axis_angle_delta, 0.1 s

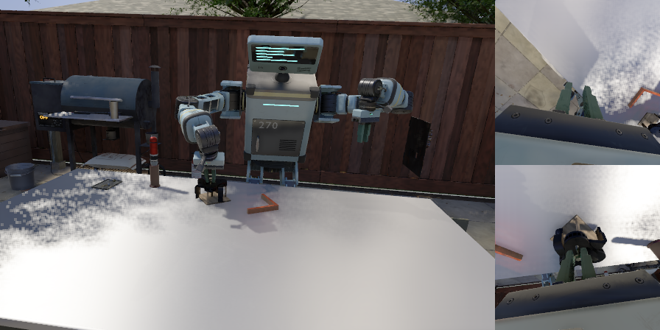R 538 -288 106, -44 1 -90, 1 -100 -1, 13. L 422 323 271, 0 0 -100, 52 -86 0, 22. Base. Camera 1757 -139 522, -96 0 -28, -2 100 5

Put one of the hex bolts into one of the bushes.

right position: 0.0 0.0 -0.2; gripper: 0.0
